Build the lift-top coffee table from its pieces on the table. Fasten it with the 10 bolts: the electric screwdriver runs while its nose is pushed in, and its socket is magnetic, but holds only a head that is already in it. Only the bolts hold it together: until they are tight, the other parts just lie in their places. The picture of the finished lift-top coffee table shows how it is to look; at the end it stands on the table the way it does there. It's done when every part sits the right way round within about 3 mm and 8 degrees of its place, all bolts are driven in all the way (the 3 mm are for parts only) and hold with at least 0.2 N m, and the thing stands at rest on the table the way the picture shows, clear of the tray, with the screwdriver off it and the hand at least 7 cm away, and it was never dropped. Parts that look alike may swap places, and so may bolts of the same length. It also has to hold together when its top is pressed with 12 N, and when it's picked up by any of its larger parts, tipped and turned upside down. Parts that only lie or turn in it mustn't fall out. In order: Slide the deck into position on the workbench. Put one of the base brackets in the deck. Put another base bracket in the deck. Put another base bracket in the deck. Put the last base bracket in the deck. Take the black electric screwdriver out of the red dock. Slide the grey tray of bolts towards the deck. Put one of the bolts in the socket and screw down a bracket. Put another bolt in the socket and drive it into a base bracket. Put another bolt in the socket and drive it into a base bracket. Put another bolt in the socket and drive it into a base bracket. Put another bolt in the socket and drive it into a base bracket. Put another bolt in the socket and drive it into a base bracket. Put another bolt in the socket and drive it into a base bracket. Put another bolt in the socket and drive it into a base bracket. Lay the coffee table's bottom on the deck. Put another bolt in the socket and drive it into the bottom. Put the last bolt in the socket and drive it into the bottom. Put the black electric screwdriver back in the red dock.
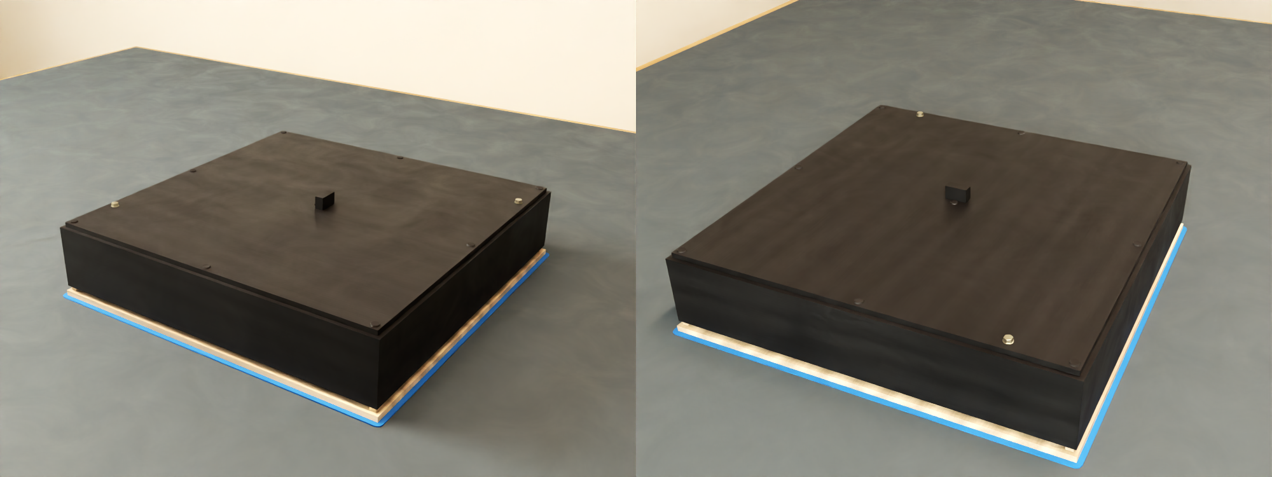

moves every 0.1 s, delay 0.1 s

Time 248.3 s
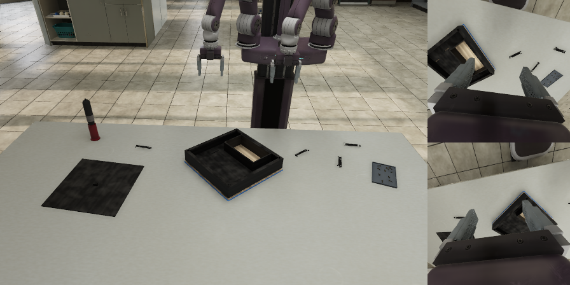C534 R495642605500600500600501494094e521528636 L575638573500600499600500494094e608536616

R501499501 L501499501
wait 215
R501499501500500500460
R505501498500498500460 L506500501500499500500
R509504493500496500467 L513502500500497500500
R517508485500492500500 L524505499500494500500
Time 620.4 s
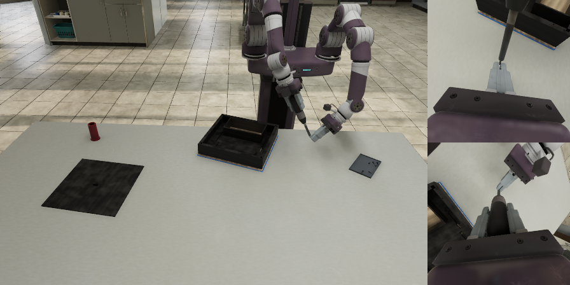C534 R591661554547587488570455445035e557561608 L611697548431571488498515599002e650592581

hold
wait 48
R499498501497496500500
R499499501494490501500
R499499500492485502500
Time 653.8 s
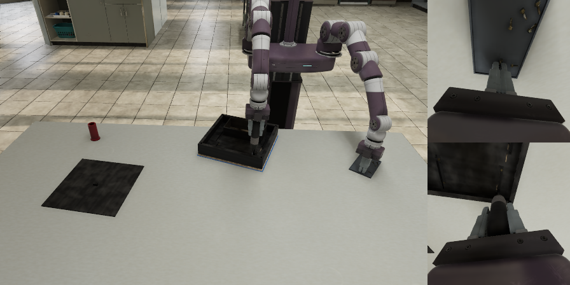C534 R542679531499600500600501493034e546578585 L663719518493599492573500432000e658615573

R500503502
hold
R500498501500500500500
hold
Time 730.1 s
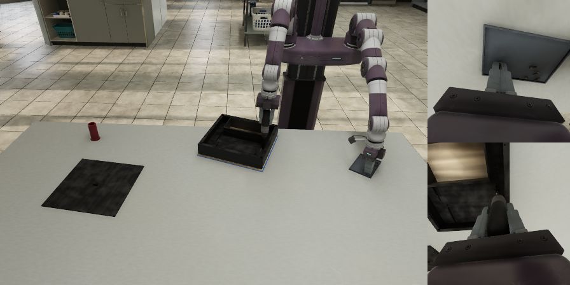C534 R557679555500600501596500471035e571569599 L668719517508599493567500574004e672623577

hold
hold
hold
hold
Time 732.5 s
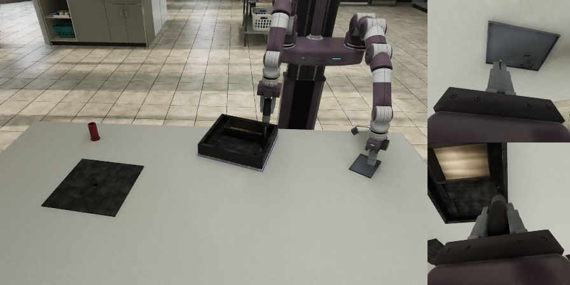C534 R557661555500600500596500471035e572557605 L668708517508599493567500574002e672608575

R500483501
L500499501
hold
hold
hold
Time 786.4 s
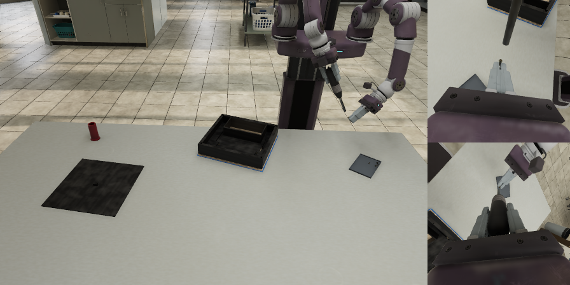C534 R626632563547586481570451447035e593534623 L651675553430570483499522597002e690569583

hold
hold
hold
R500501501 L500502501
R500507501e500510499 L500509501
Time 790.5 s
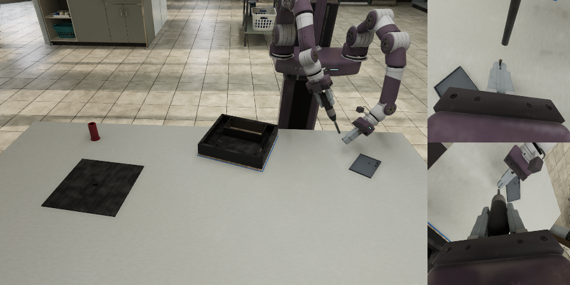C534 R626661563547586481569450448035e592563623 L651704553430570483499522597002e690598583

L495493502
L493490503
L492488503
L492488503
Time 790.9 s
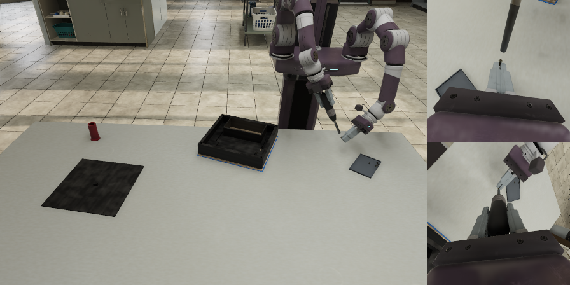C534 R626661563547586481569450448035e592563623 L649701554430570483499522597002e689596584

L494490503
L496492503
L498495502
hold
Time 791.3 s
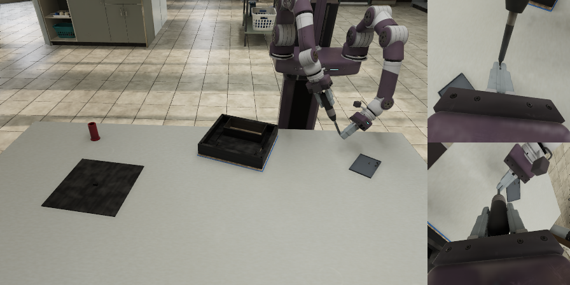C534 R626661563547586481569450448035e592563623 L647698555430570483499522597002e687592585

hold
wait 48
R499498502499499500500
R499499502496493501500
R498499501493487503500
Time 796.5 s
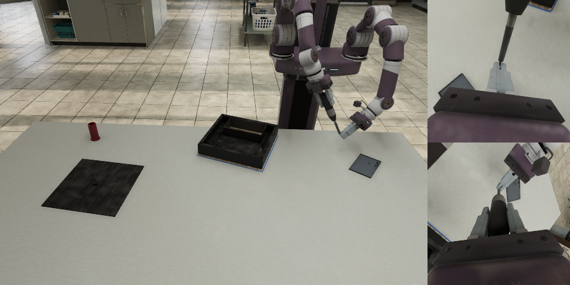C534 R626661563547586481570450448035e592563623 L647698555430570483499522597002e687592585

R499499500491484504500
R499499500490483504500
R500499501490483503500
R500499500491484503500
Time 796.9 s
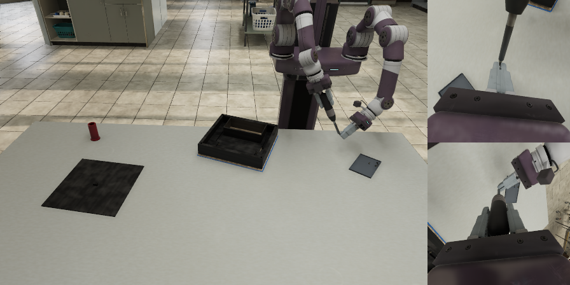C534 R626661563547586481581449470035e592564624 L647698555430570483499522597002e687592585

R501498500491484504500
R501498501491484504500
R501498502490483503500
R501499503491483503500
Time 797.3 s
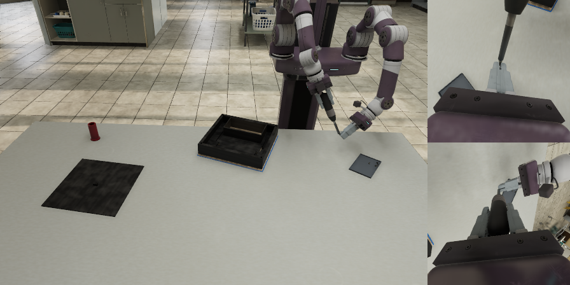C534 R626661562546586481588452496035e592565625 L647698555430570483499522597002e687592585

R500499502491484503500
R499499502491484504500
R499499501491484504500
R499499501491483504500
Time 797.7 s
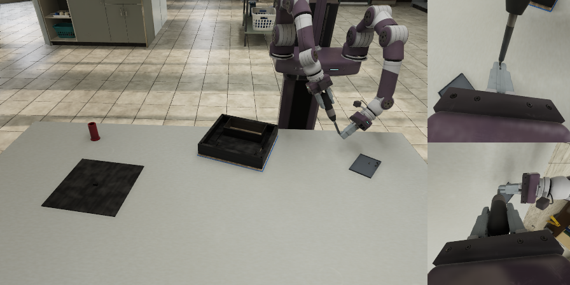C534 R626661563547586481588458524035e592566626 L647698555430570483499522597002e687592585

R500499500490483503500
R500498500490484503500
R501498500491484503500
R501498501491484504500
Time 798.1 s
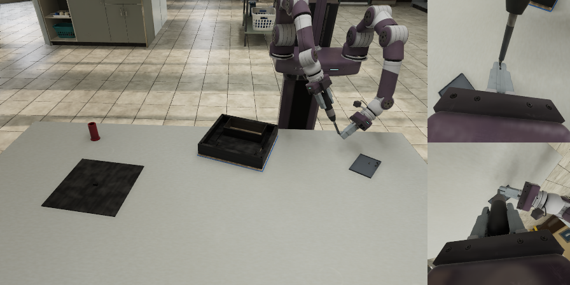C534 R626661562547586480581467549035e592568627 L647698555430570483499522597002e687592585

R501499502490484504500
R500499502490484503500
R500499502491483503500
R500498501491483503500
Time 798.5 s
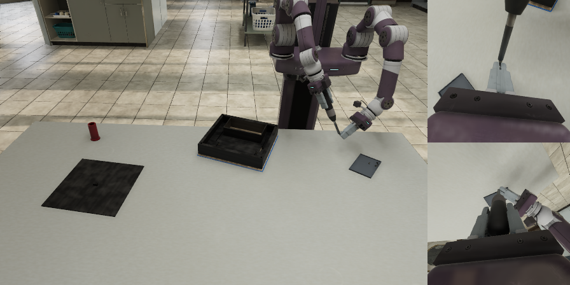C534 R626661563546586480568480570035e592569628 L647698555430570483499522597002e687592585

R500499501491484504500
R500499501491484504500
R500498501491484503500
R500498502491484503500
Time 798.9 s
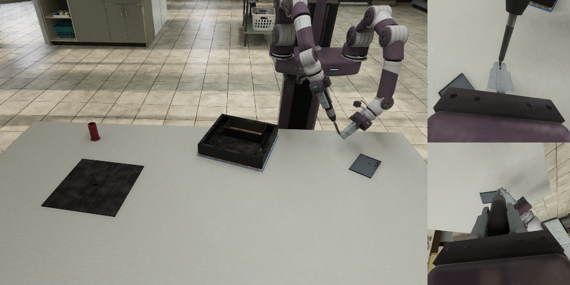C534 R626661563546586480550493587035e592570629 L647698555430570483499522597002e687592585

R500499501490484503500
R500499501490483504500
R500499501491484504500
R500498501491485503500
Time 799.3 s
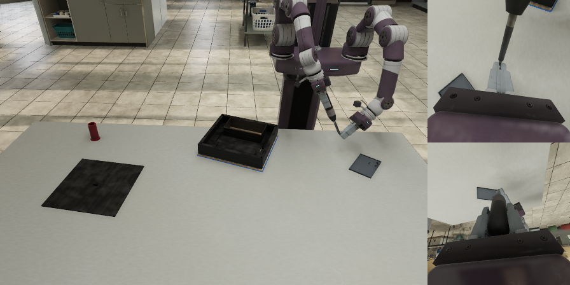C534 R626661563547586480528508596035e592570629 L647698555430570483499522597002e687592585

R500498501494490502500
hold
hold
hold
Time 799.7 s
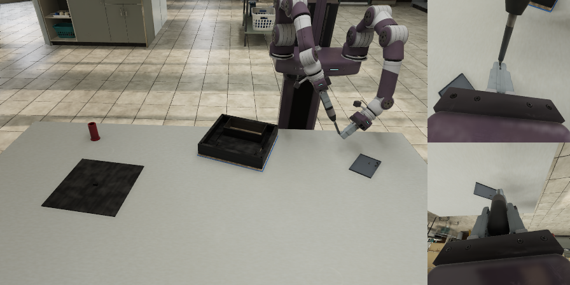C534 R626661563547586480513516598035e592570629 L647698555430570483499522597002e687592585

hold
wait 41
R500499502500501499500
R500498502503507498500
R501498501507513497500
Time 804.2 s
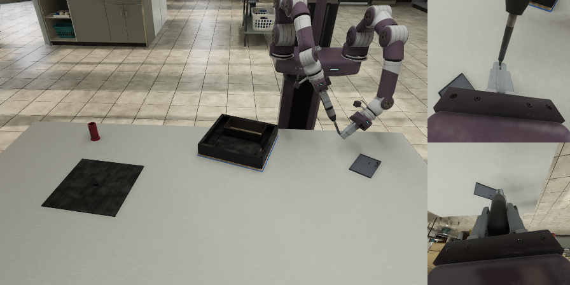C534 R626661563547586479515516598035e592570629 L647698555430570483499522597002e687592585

R501498501509516496500
R501499501509516496500
R500499501509516496500
R500499502509516496500
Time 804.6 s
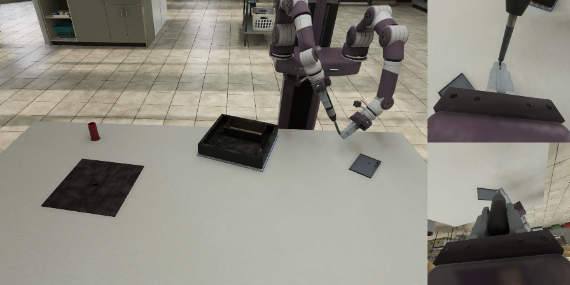C534 R627661563547586480539500592035e592568628 L647698555430570483499522597002e687592585

R498499502509517496500
R498498501509516496500
R499499500509516496500
R500499499509516497500
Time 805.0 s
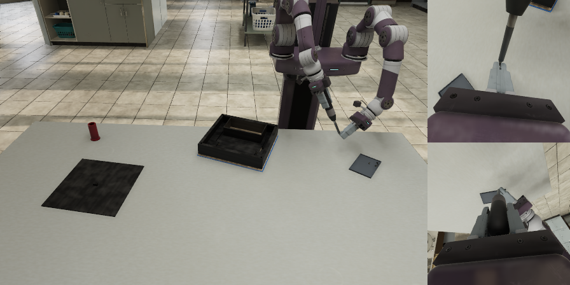C534 R626661563547586480557488581035e592567627 L647698555430570483499522597002e687592585

R501499500509517497500
R501498501509517496500 L500498501
R500498502509517496500
R500498502509516496500
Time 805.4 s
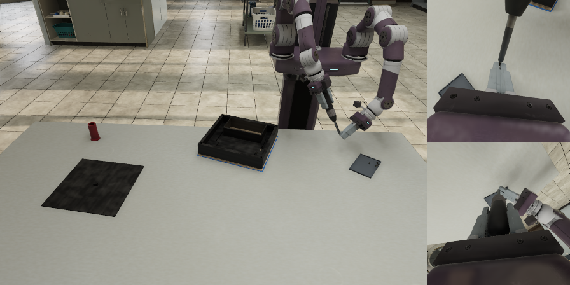C534 R626661563547586480574474562035e592566626 L647698555430570483499522597002e687592585

R500499502509516496500
R500500502509516496500
R499500501509516496500
R499499501509516496500
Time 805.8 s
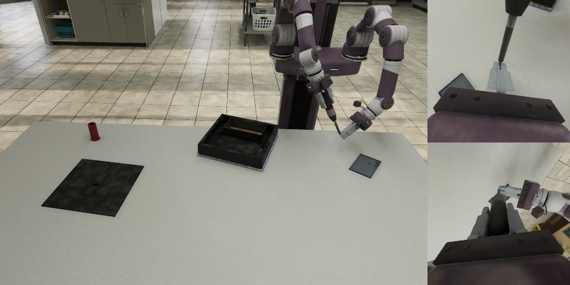C534 R626661563547586480584463539035e592564625 L647698555430570483499522597002e687592585

R499498501510516496500
R500499501509516497500
R500499501509516497500
R500499501509516496500
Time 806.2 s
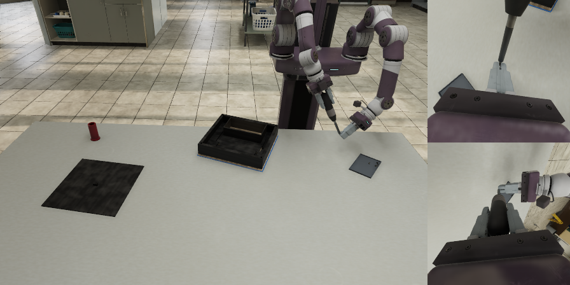C534 R626661563547586480588455513035e592563623 L646698555430570484499522597002e687592585

R499498502509516496500
R499499502509516496500
R500498501510516497500
R500499501510517496500
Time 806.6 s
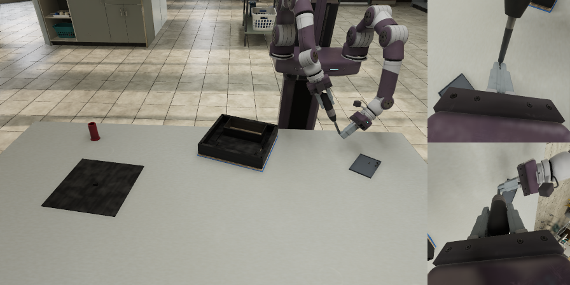C534 R626661563547586481585450486035e593562622 L647698555430570484499522597001e687591585

R500500501509516496500
R500500502509516496500
R500499502509516496500
R500499502509515497500
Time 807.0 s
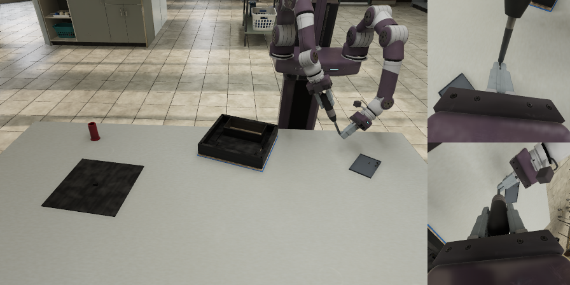C534 R626662563547586481576449460035e593561620 L647698555430570484499522597002e687592585

R500499502506510498500
hold
hold
hold
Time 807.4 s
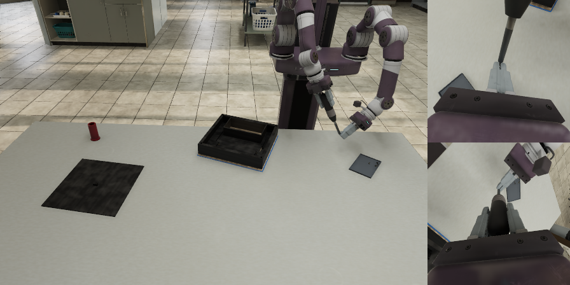C534 R626662563547586480569450448035e593560620 L647698555430570484499522597001e687592585

Re501495491
hold
R500499501
R500500502
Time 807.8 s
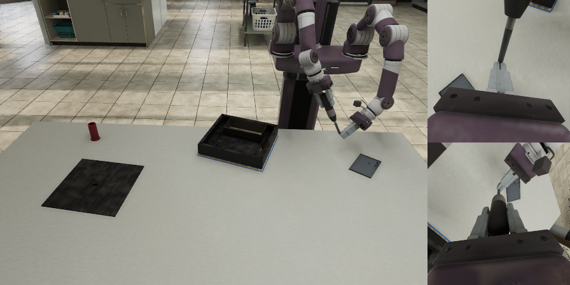C534 R626662563547586481569450448035e593559618 L647698555430570484499522598001e687591584

hold
hold
hold
hold
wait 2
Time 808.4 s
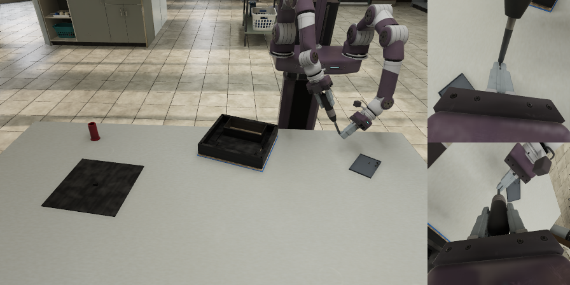C534 R626662563547586481569450448035e593559618 L647698555430570483499522597002e687591584

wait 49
L499500501500500500514
L499500501500500500508
L500499501
hold
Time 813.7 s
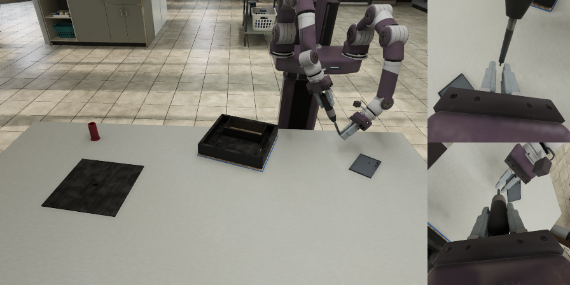C534 R626662563547586481569451448035e593559618 L646698555430570484499522598009e687592584

hold
L502498501
L505497502
R498496501 L510499500503497498500
